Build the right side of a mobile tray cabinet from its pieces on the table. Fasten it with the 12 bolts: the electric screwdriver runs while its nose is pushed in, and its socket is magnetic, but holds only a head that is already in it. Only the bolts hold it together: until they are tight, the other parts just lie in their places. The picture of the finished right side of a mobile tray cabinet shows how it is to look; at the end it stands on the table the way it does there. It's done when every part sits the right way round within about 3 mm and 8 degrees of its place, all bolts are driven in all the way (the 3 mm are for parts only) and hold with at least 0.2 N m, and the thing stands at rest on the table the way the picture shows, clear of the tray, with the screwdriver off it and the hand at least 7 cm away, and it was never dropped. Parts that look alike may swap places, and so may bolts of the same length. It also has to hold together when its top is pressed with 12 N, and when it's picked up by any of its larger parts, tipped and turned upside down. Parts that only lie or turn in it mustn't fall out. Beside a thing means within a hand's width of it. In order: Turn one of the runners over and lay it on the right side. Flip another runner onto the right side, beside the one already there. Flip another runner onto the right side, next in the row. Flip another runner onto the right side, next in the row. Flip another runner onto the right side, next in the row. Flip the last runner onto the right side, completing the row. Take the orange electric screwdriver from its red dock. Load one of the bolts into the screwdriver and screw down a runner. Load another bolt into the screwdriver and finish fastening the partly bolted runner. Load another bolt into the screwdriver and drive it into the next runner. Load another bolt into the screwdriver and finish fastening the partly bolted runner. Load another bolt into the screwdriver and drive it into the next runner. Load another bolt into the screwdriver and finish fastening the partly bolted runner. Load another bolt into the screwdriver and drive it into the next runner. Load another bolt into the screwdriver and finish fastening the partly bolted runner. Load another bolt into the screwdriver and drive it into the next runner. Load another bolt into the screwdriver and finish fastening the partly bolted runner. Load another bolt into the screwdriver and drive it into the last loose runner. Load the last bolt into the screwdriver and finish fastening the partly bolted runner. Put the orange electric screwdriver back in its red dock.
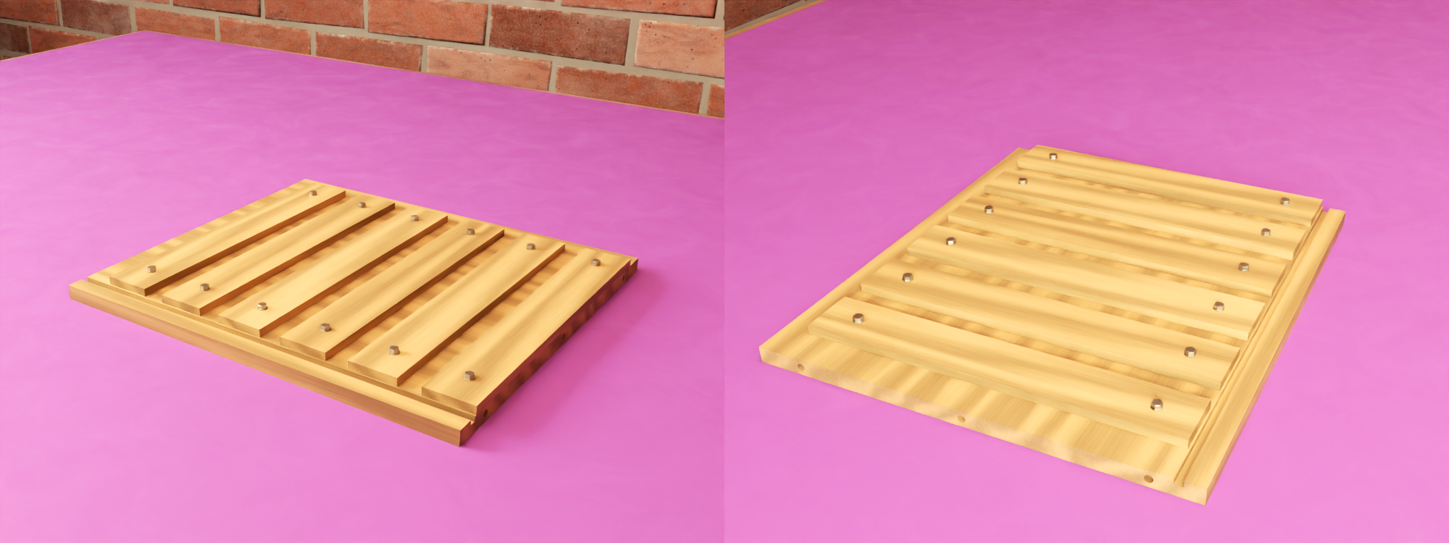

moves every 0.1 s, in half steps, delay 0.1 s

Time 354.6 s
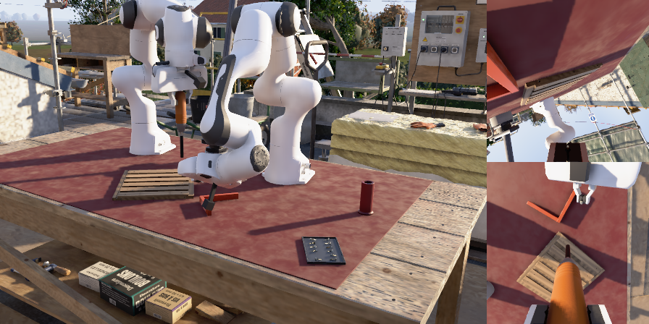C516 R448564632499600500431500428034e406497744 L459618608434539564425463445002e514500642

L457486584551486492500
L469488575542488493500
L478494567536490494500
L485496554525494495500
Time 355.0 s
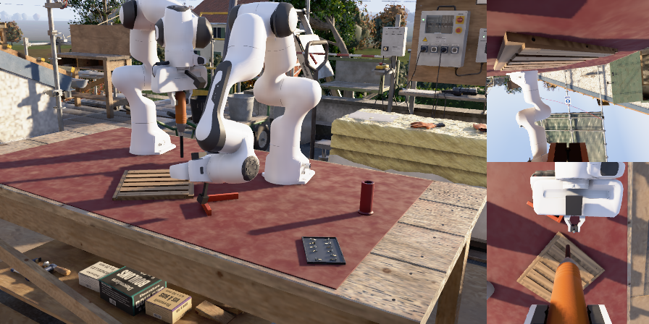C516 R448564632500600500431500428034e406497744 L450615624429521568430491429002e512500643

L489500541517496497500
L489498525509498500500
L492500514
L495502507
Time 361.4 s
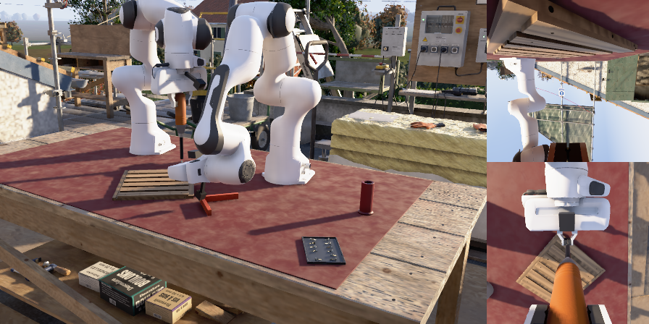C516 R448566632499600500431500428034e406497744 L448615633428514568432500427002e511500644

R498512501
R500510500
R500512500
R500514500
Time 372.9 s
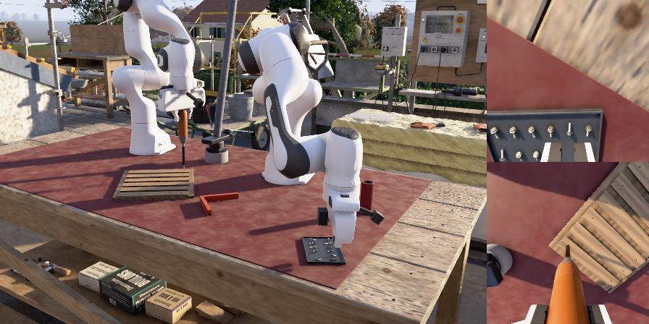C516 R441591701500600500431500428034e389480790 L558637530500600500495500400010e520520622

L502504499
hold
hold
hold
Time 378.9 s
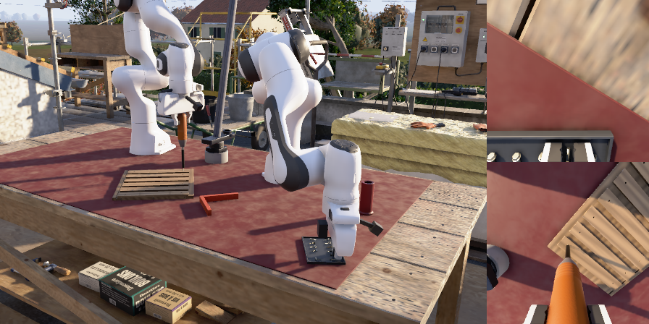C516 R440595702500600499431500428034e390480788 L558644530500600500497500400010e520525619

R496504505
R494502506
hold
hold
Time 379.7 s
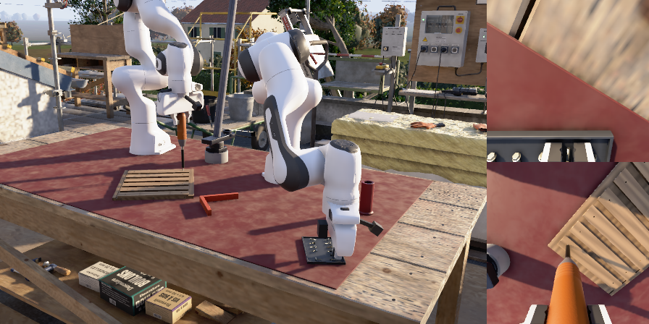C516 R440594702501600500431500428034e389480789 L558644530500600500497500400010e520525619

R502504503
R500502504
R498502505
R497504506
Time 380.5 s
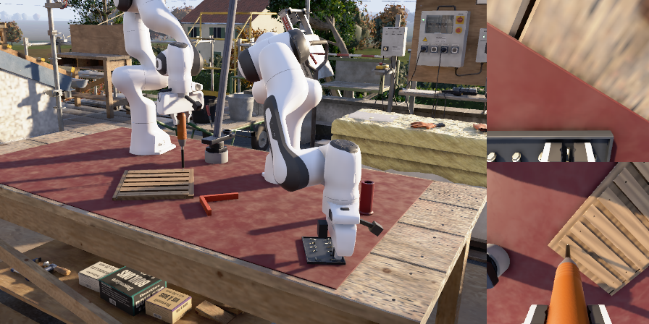C516 R440594703501600499431500428034e389480790 L558644530500600500497500400010e520525619

hold
hold
hold
hold
Re510500506
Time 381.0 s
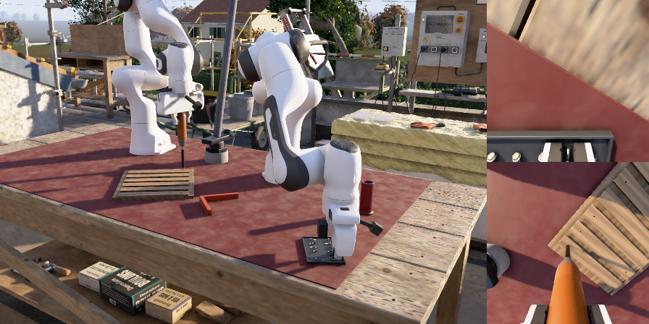C516 R440594703500600500431500428034e389480789 L558644530500600500497500400010e520525619

hold
hold
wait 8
R501500502
R501498502
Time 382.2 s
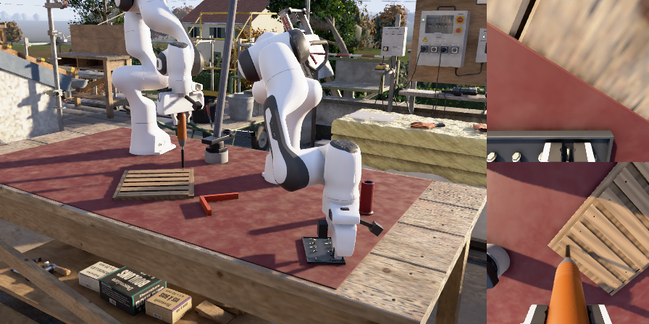C516 R440594703501600500431500428034e391480790 L558644530500600500497500400010e520525619

hold
hold
hold
R500496500
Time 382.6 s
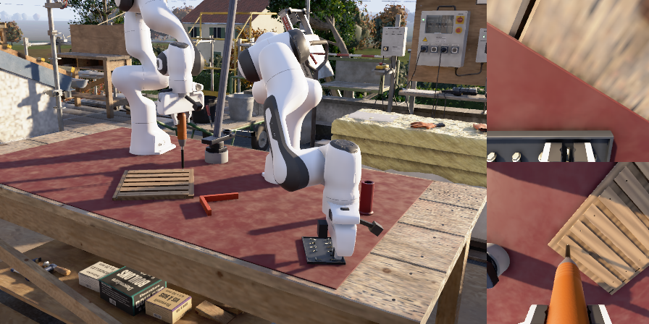C516 R440594703500600500431500428034e391480790 L558644530500600500497500400010e520525619

hold
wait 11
R501498497
hold
R499500498
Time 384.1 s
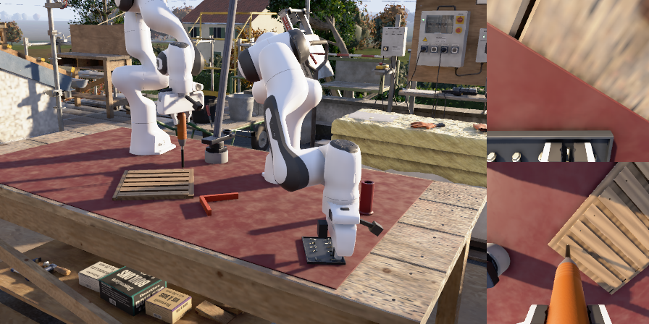C516 R440594703500600500431500428034e391480790 L558644530500600500497500400010e520525619

R500502500
R500502500
R500504500
hold
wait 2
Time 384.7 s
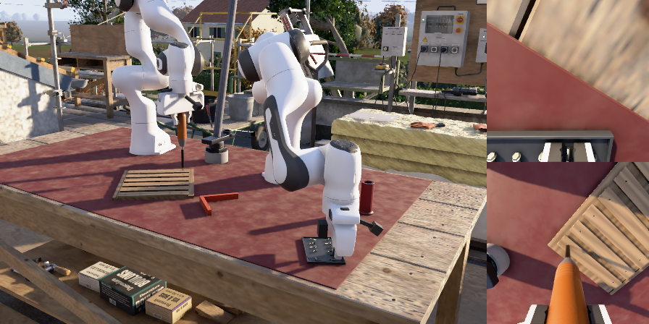C516 R440594702500600500431500428034e391480789 L558644530500600500497500400010e520525619

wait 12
R500500500
R500498500
R500496500
hold
R501498502
R501500502
R500502500
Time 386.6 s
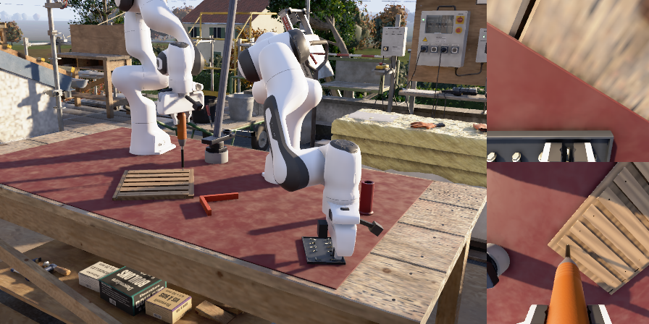C516 R440594702500600500431500428034e391480790 L558644530500600500497500400010e520525619

R500502500
R500502500
hold
hold
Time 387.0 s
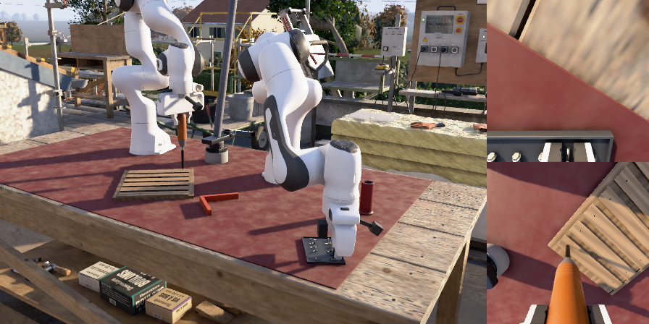C516 R440595703500600500431500428034e391480789 L558644530500600500497500400010e520525619

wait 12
R500500500
R500504500
R500508500
R500510500
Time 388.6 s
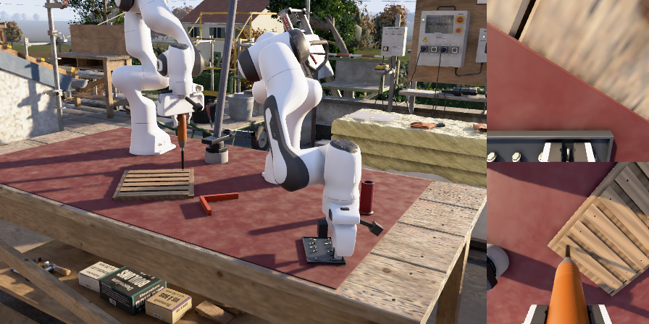C516 R440596702500600500431500428034e391480789 L558644530500600500497500400010e520525619

R500510500
R498512501
R498510501
hold
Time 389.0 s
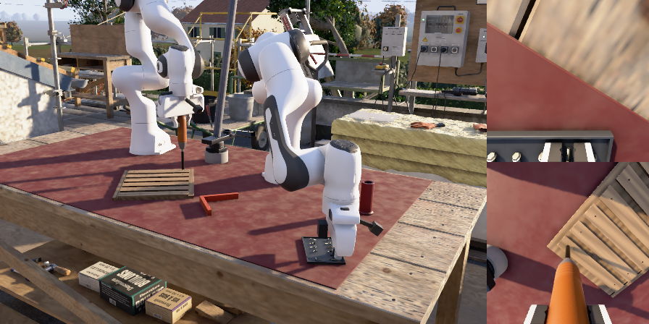C516 R440597702500600500431500428034e392480788 L558644530500600500497500400010e520525619

R501510502
hold
R498510501
R498510501
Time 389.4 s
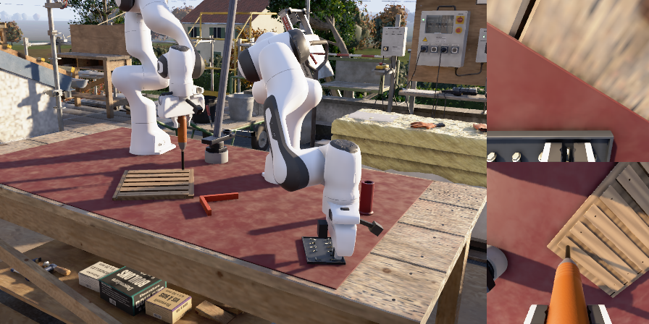C516 R440597702499600500431500428034e392480787 L558644530500600500497500400010e520525619

R498512501
hold
hold
hold
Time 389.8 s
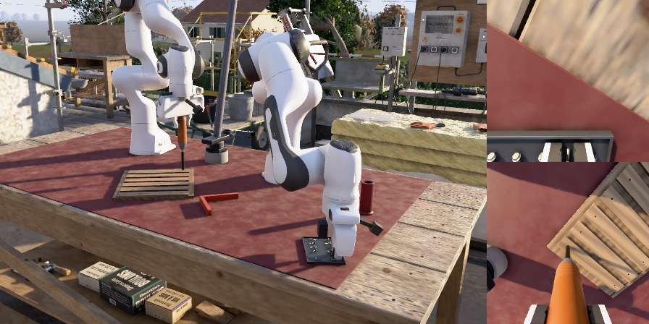C516 R440597702500600500431500428034e392480787 L558644530500600500497500400010e520525619

hold
hold
hold
R499512503
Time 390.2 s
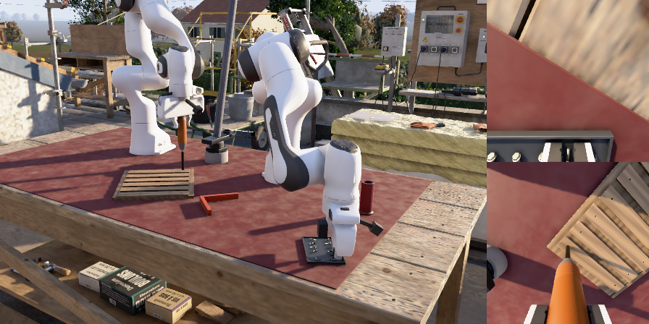C516 R440597702500600500431500428034e392480787 L558644530500600500497500400010e520525619

hold
hold
hold
hold
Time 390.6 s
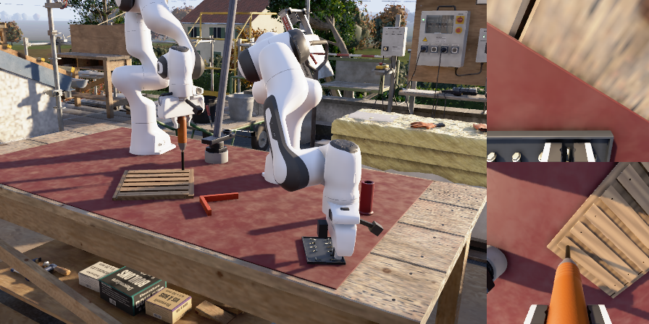C516 R440598702500600500431500428034e392480787 L558644530500600500497500400010e520525619

hold
hold
R498512501
hold
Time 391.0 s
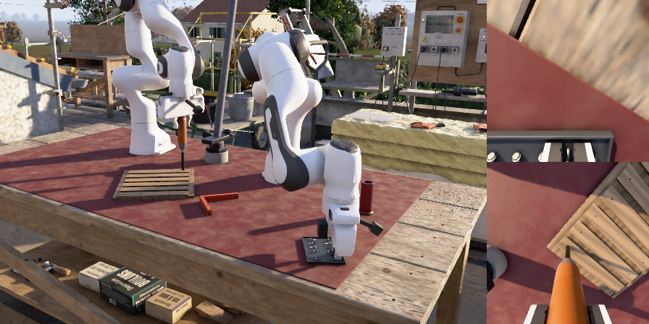C516 R440598702500600500431500428034e392480787 L558644530500600500497500400010e520525619

hold
hold
hold
R499512503
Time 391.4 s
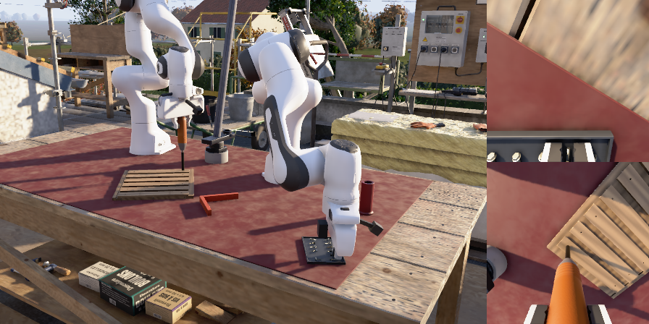C516 R440598702500600500431500428034e392480787 L558644530500600500497500400010e520525619

hold
hold
hold
hold
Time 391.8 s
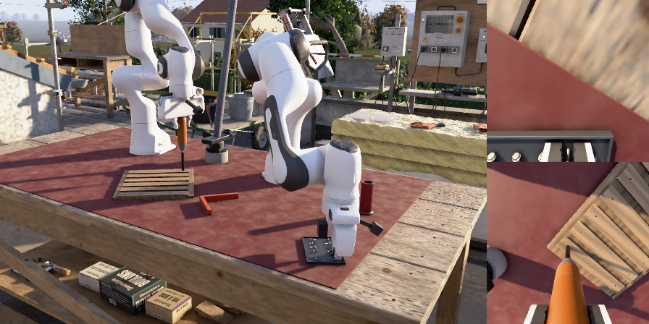C516 R440598702500600500431500428034e392480787 L558644530500600500497500400010e520525619

hold
hold
hold
R498512501
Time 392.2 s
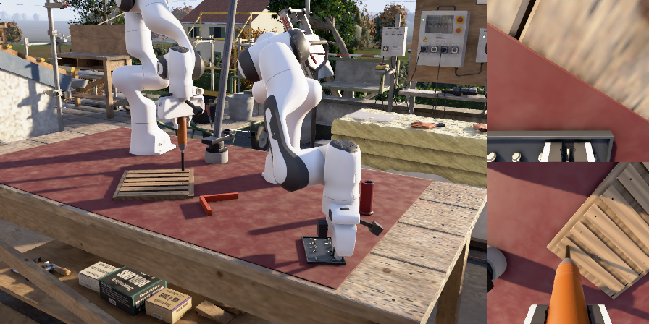C516 R440598702500600500431500428034e392480786 L558644530500600500497500400010e520525619

hold
hold
hold
hold
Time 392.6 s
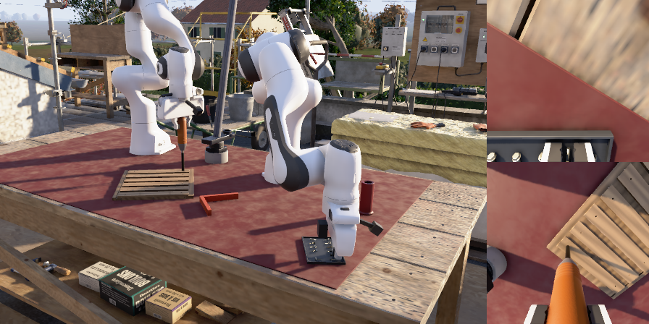C516 R440598702500600501431500427034e392480786 L558644530500600500497500400010e520525619

hold
hold
hold
Re520502507
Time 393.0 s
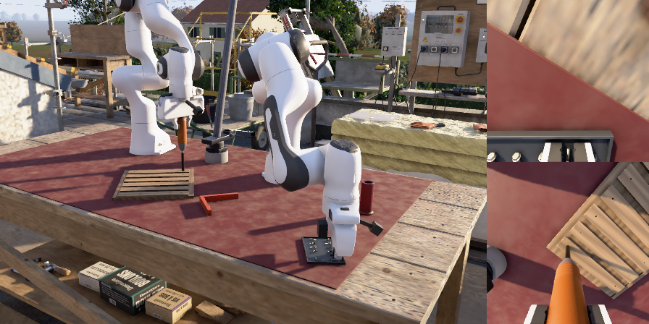C516 R440598702500600500431500428034e392480786 L558644530500600500497500400010e520525619

hold
hold
R499510503
hold
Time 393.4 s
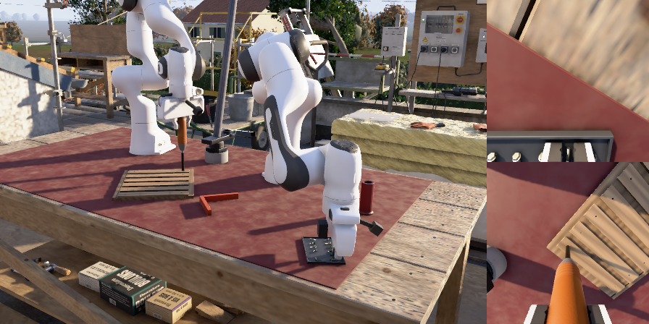C516 R440598702500600500431500428034e395481788 L558644530500600500497500400010e520525619

hold
hold
hold
hold
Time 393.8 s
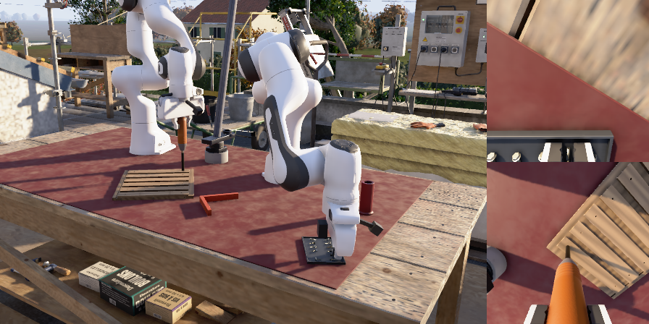C516 R440598702500600500431500428034e395481788 L558644530500600500497500400010e520525619

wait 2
R499506503500496500500
R499500503500490500500 L500502500500500500490
R498482501500486500500
R498458501500486500500
R498456501500490500500
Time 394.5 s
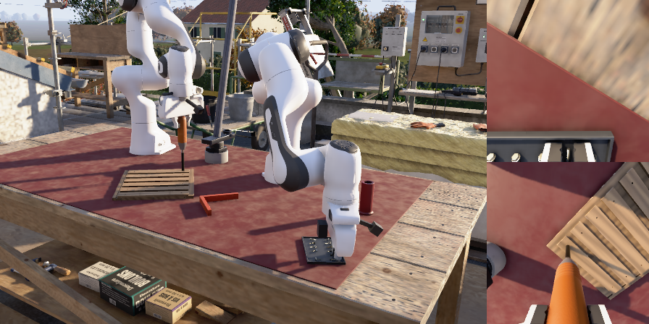C516 R440597702500600500434500425034e394480789 L558645530500600500497500400010e520525619

R500472500
hold
hold
R502498499
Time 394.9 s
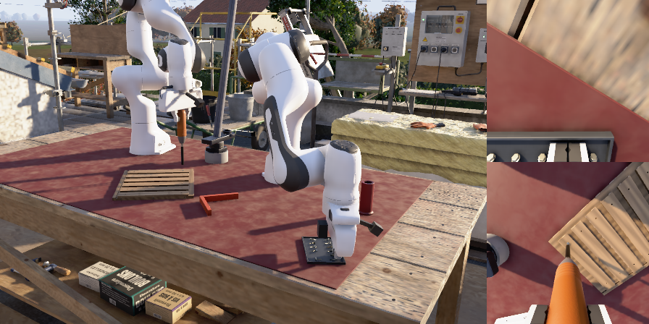C516 R440591703500600500439500421034e393480794 L558645530500600500497500400002e520525619

hold
R500498500
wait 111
R501496493 L500496500
R501492486 L501492502
R502486476 L499484503
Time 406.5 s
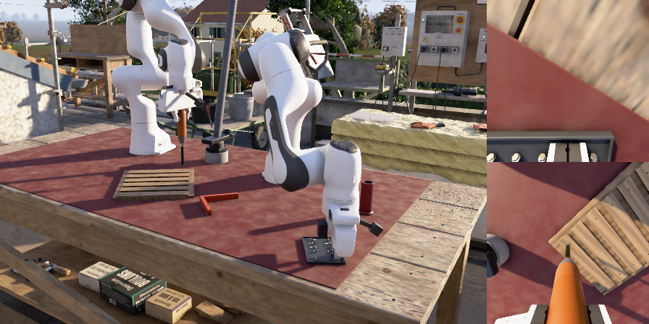C516 R440591702500600500439500421034e393480793 L558644530500600500497500400002e520525619

R504484466 L497480502501500502500
R506476449500502500500 L490476506502502503500
R507468434500504500500 L484474516501504506500
R508462420 L473470525501506511500
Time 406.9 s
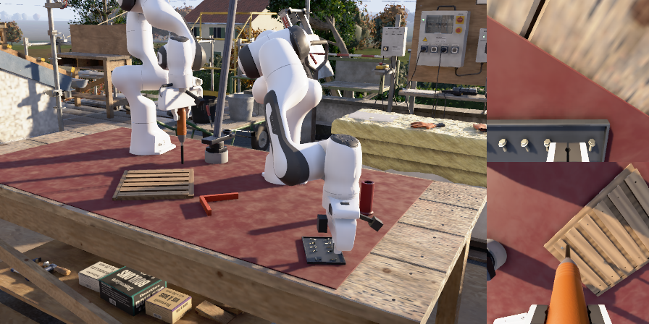C516 R441588695500600500438500421034e394480788 L557640531499600500497500400002e520522621

R510460412497504499500 L462472535502506515500
R512458406497504499500 L449476547502510520500
R511458405499504498500 L437478559504512523500
R510460407500504500500 L426482564506514527500
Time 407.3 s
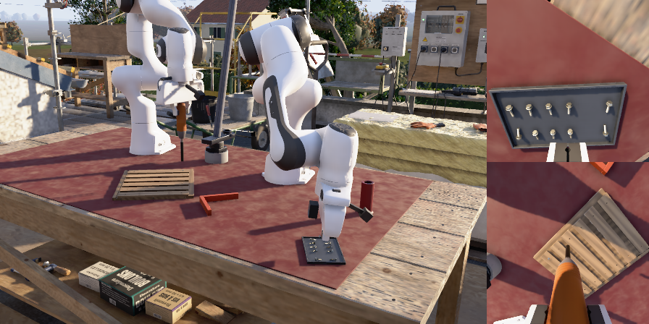C516 R443580676500600500436500423034e395482776 L549635538488599500491499400002e521513627

R511460414500504500500 L424484568508514530500
R513460413497504499500 L423486571508514530500
R511460409497504499500 L420484570508516530500
R507462411 L422484569508516530500
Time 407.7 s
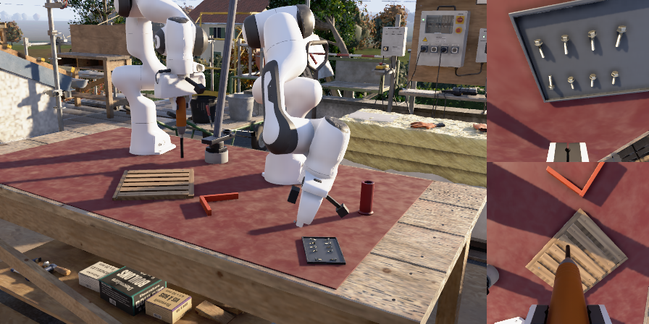C516 R445571657500600500434500425034e397486762 L533631553469595506481500402002e524503634

R508464415500504500500 L427486566509514529500
R507472427 L428486568509514529500
R508482441 L423486571511516528500
R507488455497502499500 L421484572511516528500
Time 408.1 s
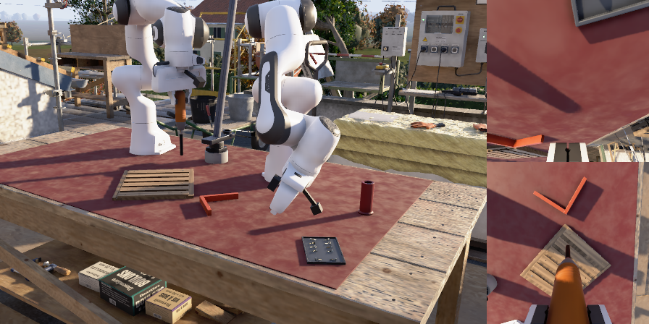C516 R447564640500600501432500427034e399492748 L517628567452586515470500404002e526498641

R506494469 L421484572511516528500
R503498485 L424484573514514529500
R502502495 L426484572514514529500
L429484570513516527500
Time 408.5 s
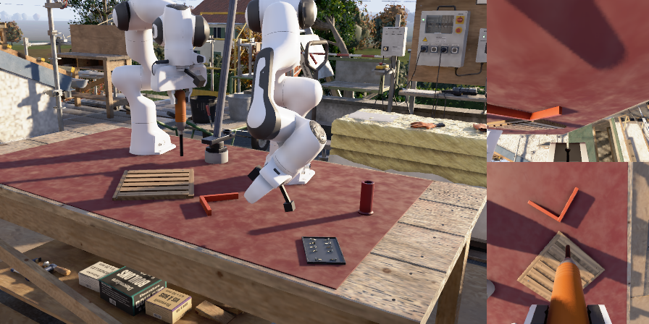C516 R448563632500600500431500427034e400496742 L501625583438574527460500408002e526495645

R500500500 L432484566515516526500
L430484567516514525500
L428484568516514525500
L425482570516516525500
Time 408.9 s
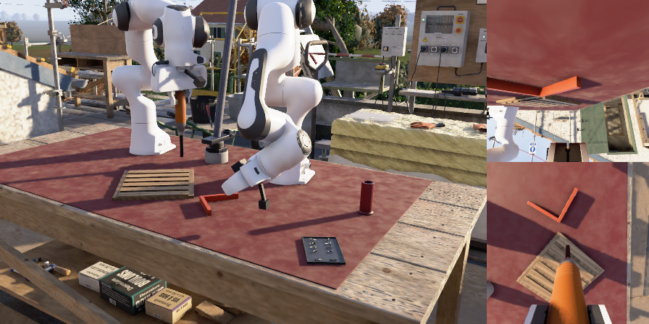C516 R448564632500600500431500427034e400497742 L486622597429558541450501413002e525494646

L426484569517516527500e475510493
L425484570517514527500
L426482572518514524500
L427484571519514521500
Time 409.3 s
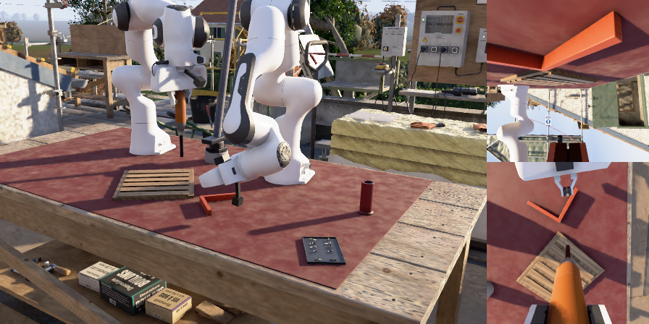C516 R448564632500600500431500427034e400496742 L470618612426539555441500419002e521495645

L432486566518514520500
L441490554514510517500
L451494544510508513500
L462496535508504509500
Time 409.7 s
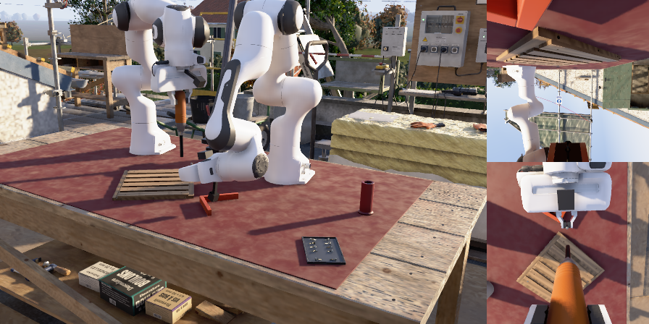C516 R448564632500600500431500427034e400496742 L455615626427521565433500426002e516498644

L470498528506502506500
L481502520504502503500
L488502511
hold
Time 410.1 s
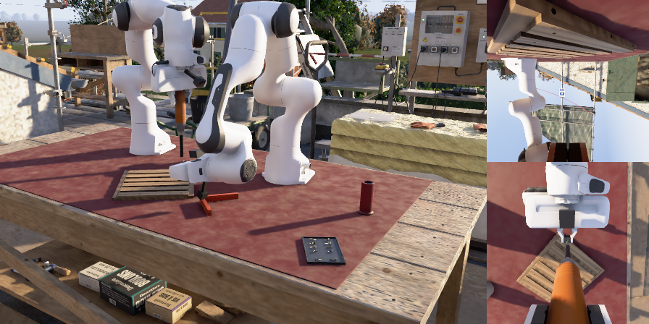C516 R448564632500600500431500427034e400496742 L448615632428515568431500428002e513499643

hold
hold
hold
L500500500
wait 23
R500502500
R501506502
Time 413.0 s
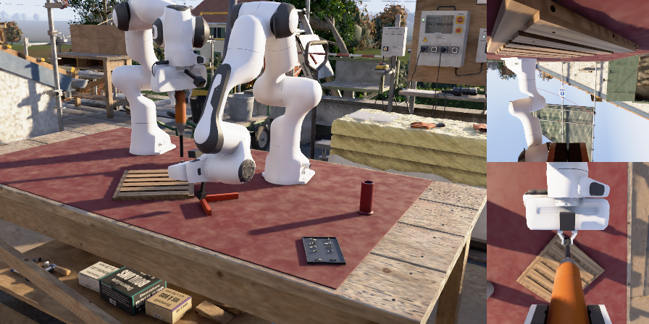C516 R448564632500600500431500427034e400496742 L448615633428515568431500428002e513499643

R499510503
R498512501
R500510500
R500510500
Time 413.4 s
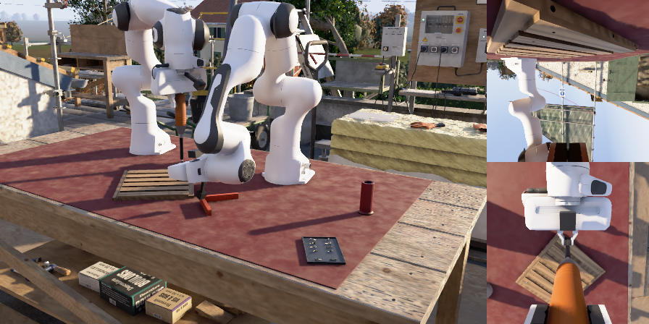C516 R448566632500600500431500427034e400497742 L448615633428515568431500428002e513499643

R500508500
R500512500
R500514500
R500516500
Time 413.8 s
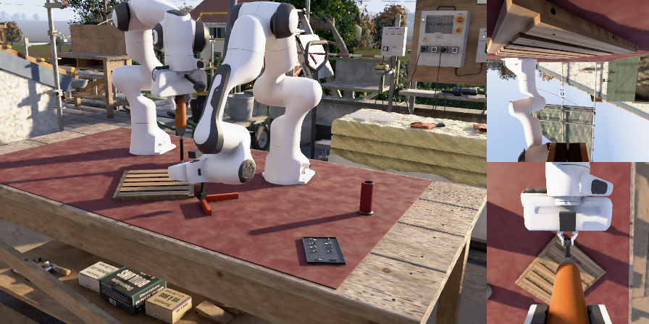C516 R448568632500600500431500427034e400497742 L448615632428515568431500428002e513500643

R500514500
R498514501
hold
R498506501501496502500
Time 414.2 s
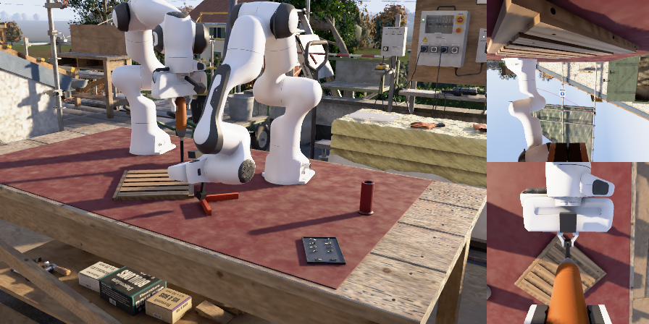C516 R448569632500600500432500427034e400497741 L448615633429515568431500428002e513500643

R498502501501482502500
R498498501500474500500
R498500501500482500500
hold
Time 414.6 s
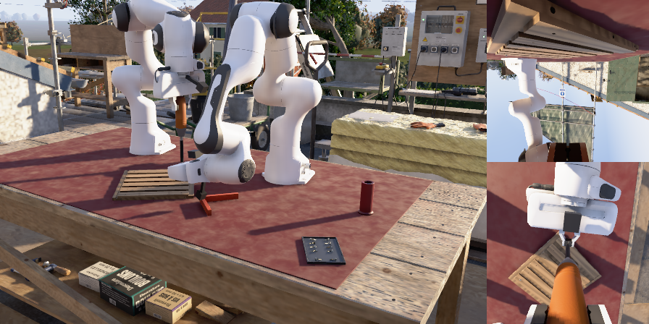C516 R448568632500600500441500419034e399497741 L448615633428515568431500428002e513500643

R500504500
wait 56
L500498500500500500515
L500498500500500500507
hold
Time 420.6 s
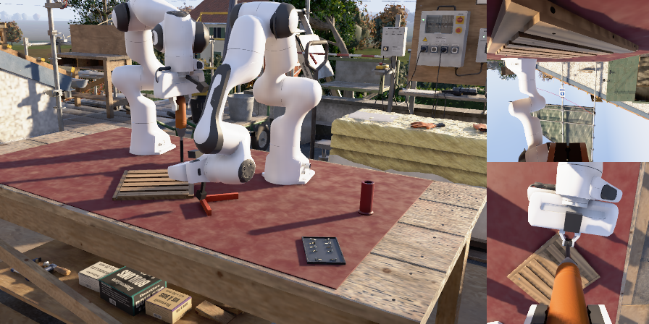C516 R448568632500600500442500418034e399497741 L448615633428515568431500428002e513499643

hold
hold
R500486500 L503500498
R500474500 L506500494
